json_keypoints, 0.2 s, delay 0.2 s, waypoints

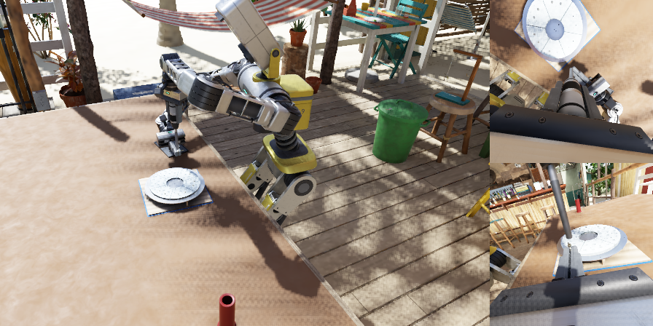R 380 -34 81, -14 98 -12, 99 14 -1, 2. L 382 -18 240, 0 0 -100, 62 -79 0, 33. Base. Camera 498 1232 873, -25 -79 -55, -96 28 4
{"right": {"points": [396.4, -151.4, 95.6, 369.0, -35.0, 80.8, 390.4, -32.0, 80.7]}, "left": {"points": [382.0, -17.9, 360.3, 398.0, -38.7, 240.2, 365.2, 3.1, 240.4]}, "base": [0.0, 0.0, 0.000]}

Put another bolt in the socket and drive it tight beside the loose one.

{"right": {"points": [396.3, -152.0, 95.2, 369.7, -35.5, 80.4, 389.6, -32.6, 80.3]}, "left": {"points": [380.2, -23.7, 352.3, 393.5, -40.4, 232.2, 366.4, -6.7, 232.3]}, "base": [-0.4, 0.1, 0.000]}
